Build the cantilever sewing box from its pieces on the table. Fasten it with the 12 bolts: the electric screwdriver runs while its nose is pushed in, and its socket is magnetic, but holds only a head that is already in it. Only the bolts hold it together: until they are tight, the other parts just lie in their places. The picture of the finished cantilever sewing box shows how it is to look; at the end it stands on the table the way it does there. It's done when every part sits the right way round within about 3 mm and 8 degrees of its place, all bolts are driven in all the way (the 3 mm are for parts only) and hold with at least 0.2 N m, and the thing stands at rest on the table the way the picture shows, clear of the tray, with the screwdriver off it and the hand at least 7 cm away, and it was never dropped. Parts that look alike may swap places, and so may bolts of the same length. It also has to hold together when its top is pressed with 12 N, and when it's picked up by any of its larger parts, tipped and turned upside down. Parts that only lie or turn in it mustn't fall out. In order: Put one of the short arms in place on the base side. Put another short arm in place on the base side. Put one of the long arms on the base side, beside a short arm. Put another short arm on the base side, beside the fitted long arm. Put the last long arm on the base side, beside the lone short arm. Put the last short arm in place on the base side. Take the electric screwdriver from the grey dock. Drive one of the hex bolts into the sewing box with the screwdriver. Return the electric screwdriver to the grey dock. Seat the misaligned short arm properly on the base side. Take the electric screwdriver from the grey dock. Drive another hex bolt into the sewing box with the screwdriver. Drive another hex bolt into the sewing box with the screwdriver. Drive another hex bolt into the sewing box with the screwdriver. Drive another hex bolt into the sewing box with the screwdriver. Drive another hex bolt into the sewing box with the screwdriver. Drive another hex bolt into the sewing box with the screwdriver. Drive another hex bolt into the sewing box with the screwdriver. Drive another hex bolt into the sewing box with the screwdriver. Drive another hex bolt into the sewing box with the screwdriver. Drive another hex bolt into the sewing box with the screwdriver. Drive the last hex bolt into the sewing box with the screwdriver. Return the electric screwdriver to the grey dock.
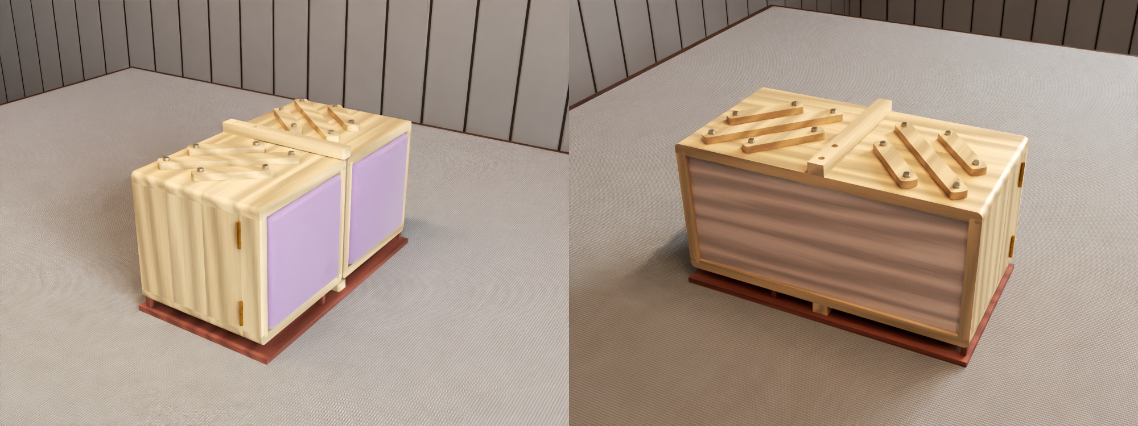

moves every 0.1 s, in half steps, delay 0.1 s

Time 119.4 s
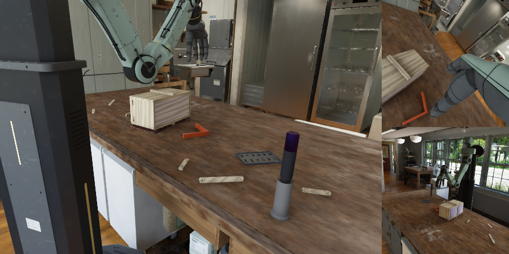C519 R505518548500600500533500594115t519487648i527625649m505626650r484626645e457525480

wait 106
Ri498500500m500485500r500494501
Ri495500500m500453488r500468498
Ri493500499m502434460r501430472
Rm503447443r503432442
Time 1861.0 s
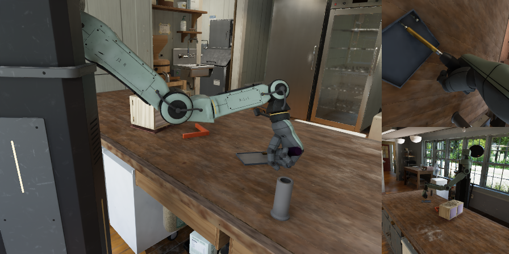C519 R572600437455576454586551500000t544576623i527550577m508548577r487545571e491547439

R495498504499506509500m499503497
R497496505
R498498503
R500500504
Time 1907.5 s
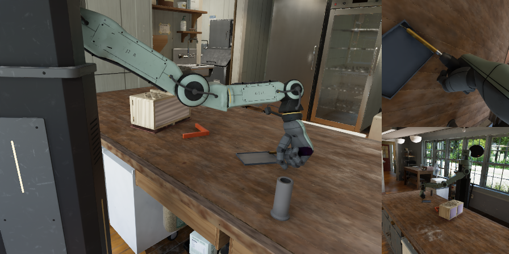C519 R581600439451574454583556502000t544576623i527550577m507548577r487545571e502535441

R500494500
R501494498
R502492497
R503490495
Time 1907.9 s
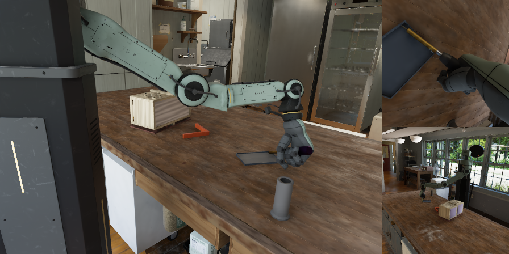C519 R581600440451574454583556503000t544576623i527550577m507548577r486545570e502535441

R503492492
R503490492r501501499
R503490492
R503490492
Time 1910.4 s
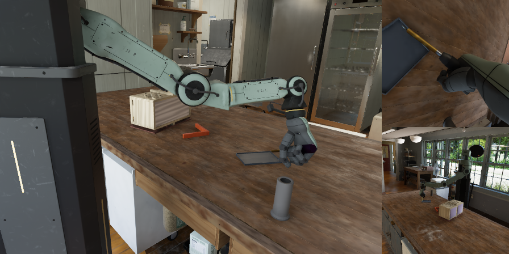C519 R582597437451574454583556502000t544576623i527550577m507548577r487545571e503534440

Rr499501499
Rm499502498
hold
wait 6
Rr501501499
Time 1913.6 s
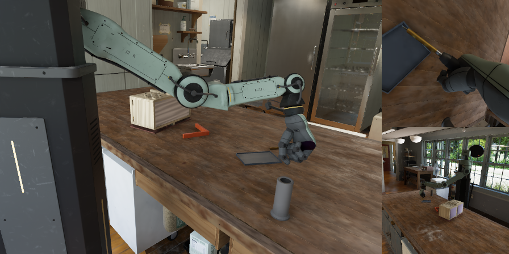C519 R582594439455575452584554506000t544576623i527550577m507548577r487545571e501536441

R487436563499472487500
R487434570497470486500r499501499
R485434573495470485500
R486434576497470486500
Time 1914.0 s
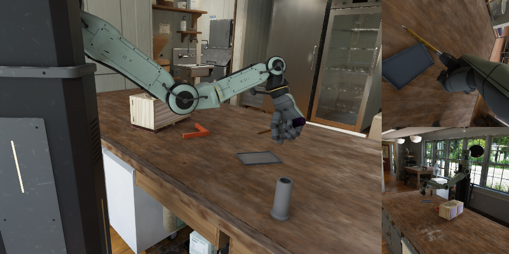C519 R580580453475577442586545524000t544576623i527550577m508548577r487545571e494543447

R485436578496470488500m499502498
R484436579497470486500
R482440581497470486500
R480446582495470485500
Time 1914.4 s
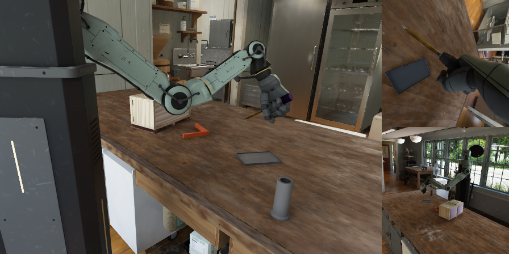C519 R578566471498577436583537543000t544576623i527550577m507548577r486545571e488545456

R475448581495472485500
R475446578497472486500
R475446578498472485500m500502499
R469448580498472485500
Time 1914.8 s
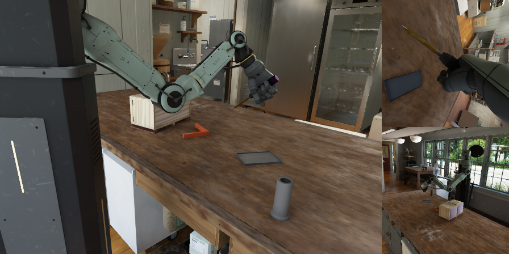C519 R574554489522573436575530559000t544576623i527550577m507548577r486545571e483546464

R465452582497474486500r500500499
R467454583498474485500
R465454582498474485500
R462456580498474485500
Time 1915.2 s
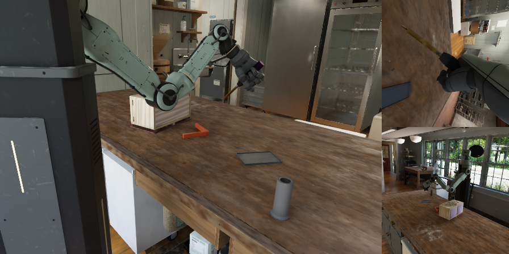C519 R568543507544568441564523573000t544576623i527550577m507548577r486545571e476547472

R461456582500474486500
R458460582500474486500
R455460583499476483500
R455464580499476483500
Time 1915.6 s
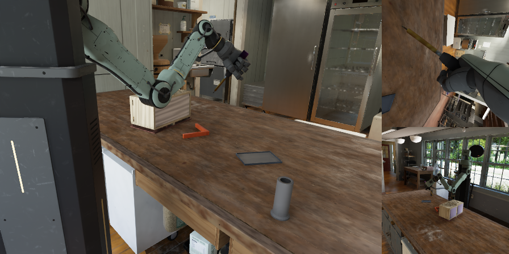C519 R560534526562560450551518584000t544576623i527550577m507548577r486545571e470547479

R453468579498476485500m501502498
R450470580498476485500
R449470579501476484500
R446470575502476482500
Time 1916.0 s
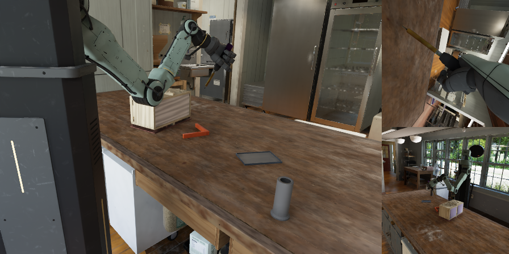C519 R550526545578550462537514592000t544576623i527550577m508548577r486545571e462547485

R445474574500478481500r501501499
R443480576499478483500
R440482573501478484500m499502498
R436482573502478482500
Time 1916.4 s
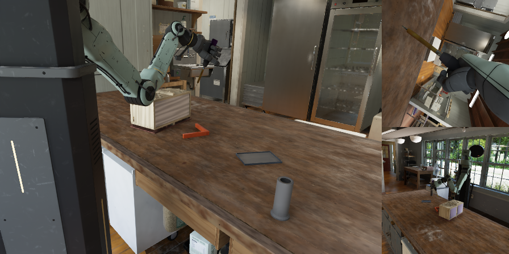C519 R538521563589538476522510597000t544576623i527550577m508548577r487545571e454548489

R434482572502478482500
R434484572502478482500m500502499r499501499
R434488572502478482500
R431492570502478482500
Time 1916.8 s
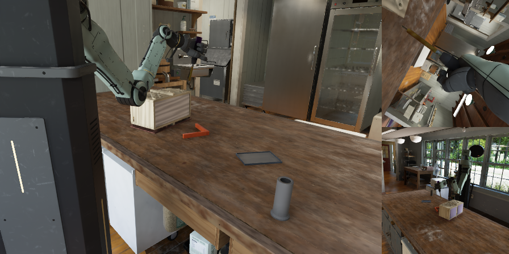C519 R523517580597524491507508599000t544576623i527550577m507548577r487545571e445549491

R429494569503478480500i500507494
R428496566503478480500
R440504555503482483500
R457518539503488488500
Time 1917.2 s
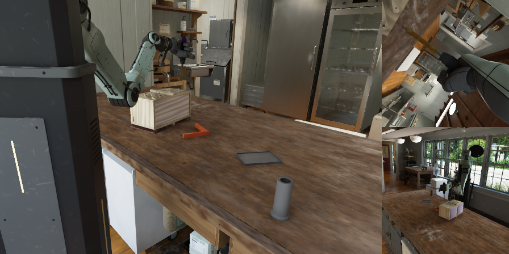C519 R508515596599509507493507600000t544576623i527550577m507548577r487545571e437551492

R477526521501492494500
R493526507
R500516500
R501506498
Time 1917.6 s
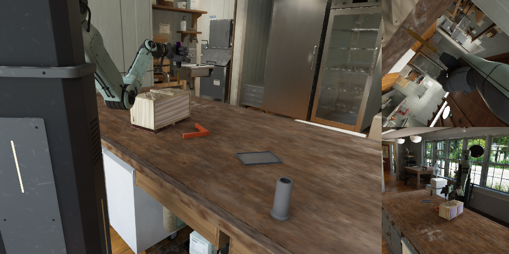C519 R504520600599504511488506599000t544576623i527550577m507548577r487545571e434553491

hold
Ri501506494m500501498
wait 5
Rm500502499
hold
hold
hold
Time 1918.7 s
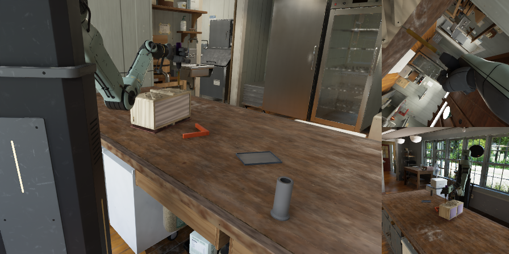C519 R504521600599504512488506599000t544576623i527550577m507548577r487545571e434553490

Ri501507494
hold
hold
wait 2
R498500499
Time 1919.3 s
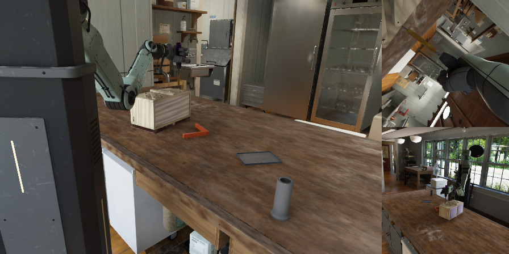C519 R504521600599504512488506599000t544576623i527550577m507548577r487545571e434553490

R498502499
R497506498r501500499
hold
hold
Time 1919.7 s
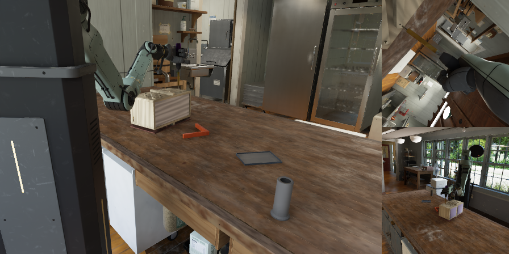C519 R503522600599505512488506599000t544576623i527550577m507548577r487545571e434554490

hold
hold
Rr499501499
hold
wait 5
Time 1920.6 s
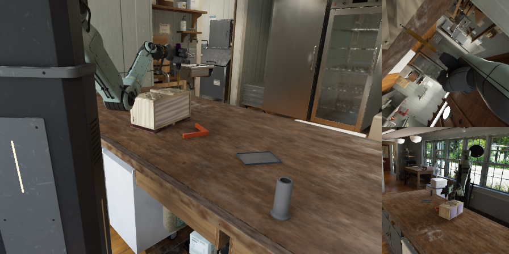C519 R503522600599504512488506599000t544576623i527550577m507548577r487545571e434554490

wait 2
R501504498
R501510498e500512500
R498510499
hold
R500496500
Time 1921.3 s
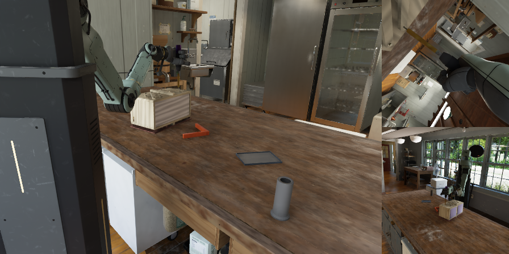C519 R503524600599505512488506599000t544576623i527550577m507548577r487545571e434556490

hold
hold
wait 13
R500500500
R500502500499500502500r501501499
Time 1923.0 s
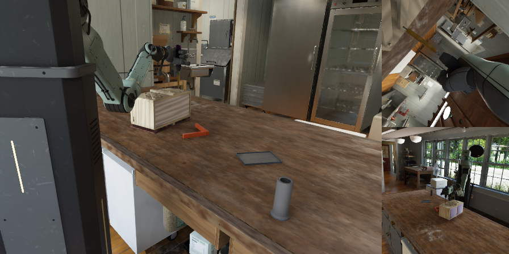C519 R503524600599504512488506599000t544576623i527550577m507548577r487545571e434556490

R501504498
R501506498
R501506498501500503500
R503504499
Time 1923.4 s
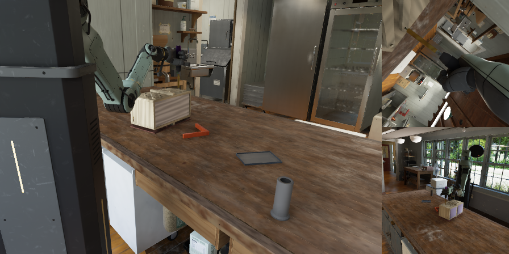C519 R504525600599505512488506599000t544576623i527550577m507548577r487545571e434556489

R503506499r499500499
R503508499
R503510499
R502510501
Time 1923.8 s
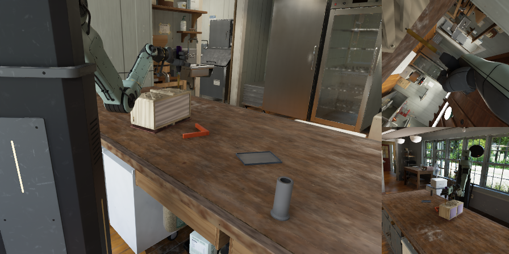C519 R504525600599506512488506599000t544576623i527550577m507548577r487545571e434556489

R502510501
R502510501r500501499
R502510501
R502510501
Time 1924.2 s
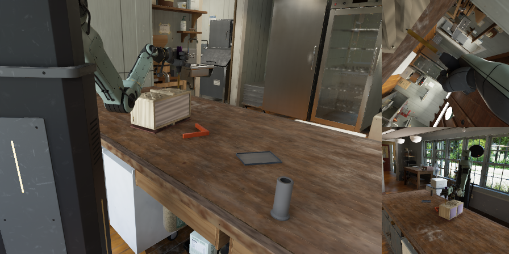C519 R504526600599507512488505599000t544576623i527550577m507548577r486545571e434556489

hold
R500510500
hold
hold
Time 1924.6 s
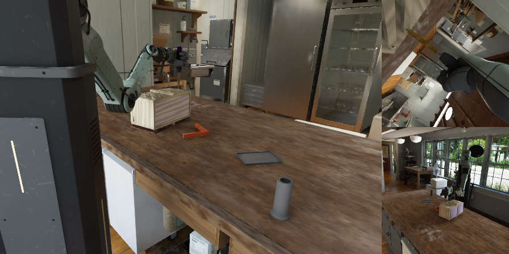C519 R504526600599507512488505599000t544576623i527550577m507548577r487545571e434556489

hold
R499510502
hold
R500510500
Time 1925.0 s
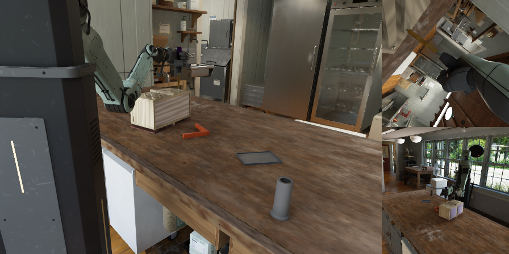C519 R504526600599507512488505599000t544576623i527550577m507548577r487545571e434556489

hold
hold
hold
R500510500
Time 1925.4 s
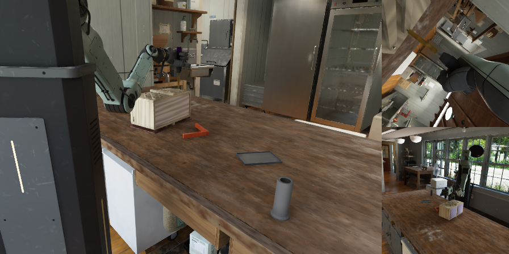C519 R504526600599507512488505599000t544576623i527550577m507548577r487545571e434556489

Ri501507495
R500510500
hold
hold
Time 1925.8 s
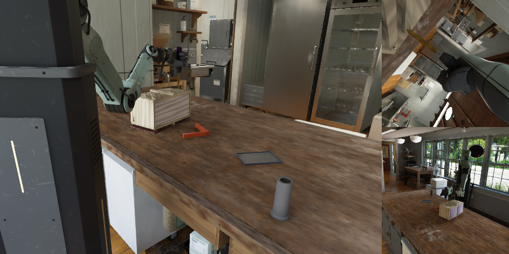C519 R504527600599507512488505599000t544576623i527550577m507548577r487545571e434556489

R500510500
R500512500i501507494
hold
hold
